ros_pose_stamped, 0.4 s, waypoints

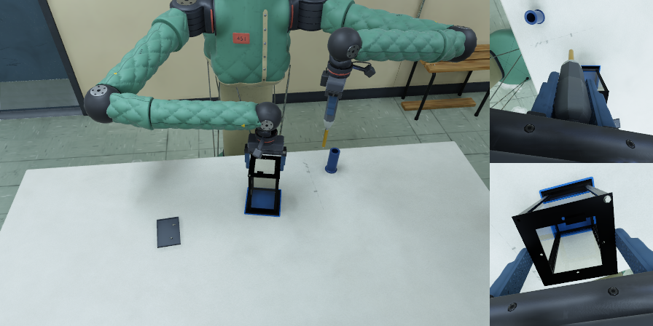R 662 -5 195, 0 0 -100, -19 -98 0, 103. L 627 199 397, 1 -1 -100, 91 -40 1, 32. Base. Camera 1534 -140 1114, -69 5 -72, 8 100 -1
right_pose: {position: {x: 0.6619, y: -0.0048, z: 0.1947}, orientation: {x: -0.995, y: 0.096, z: -0.002, w: 0.001}}
right_gripper: {position: 0.1034}
left_pose: {position: {x: 0.6268, y: 0.1993, z: 0.3967}, orientation: {x: 0.838, y: 0.546, z: 0.003, w: 0.005}}
left_gripper: {position: 0.0322}
base: {forward: 0.0000, left: 0.0000, turn_left: 0.000}

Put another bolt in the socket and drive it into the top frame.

right_pose: {position: {x: 0.6619, y: -0.0050, z: 0.1944}, orientation: {x: -0.995, y: 0.096, z: -0.002, w: 0.000}}
right_gripper: {position: 0.1100}
left_pose: {position: {x: 0.6268, y: 0.1993, z: 0.3977}, orientation: {x: 0.838, y: 0.546, z: 0.002, w: 0.005}}
left_gripper: {position: 0.0178}
